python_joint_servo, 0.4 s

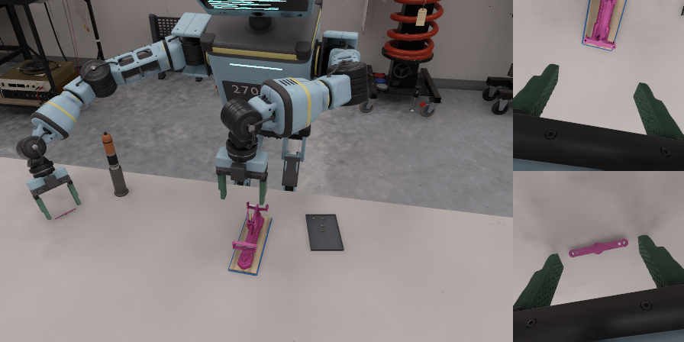R joints 101 56 -103 46 -48 62 93, 578 -521 23, 22 40 -89, -87 49 0, 85. L joints 129 12 -103 60 105 -87 49, 624 91 247, 2 0 -100, -5 100 0, 84. Torso joints 415. Base. Camera 1311 312 861, -77 -21 -60, -26 97 0
right.servo_j([1.762, 0.986, -1.802, 0.797, -0.830, 1.074, 1.630])
right.gripper.move(0.085)
left.servo_j([2.253, 0.214, -1.790, 1.047, 1.841, -1.521, 0.854])
left.gripper.move(0.084)
torso.move(0.415)
base.move(0.000, 0.000, 0.000)

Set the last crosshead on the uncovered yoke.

right.servo_j([1.744, 0.970, -1.798, 0.782, -0.825, 1.061, 1.624])
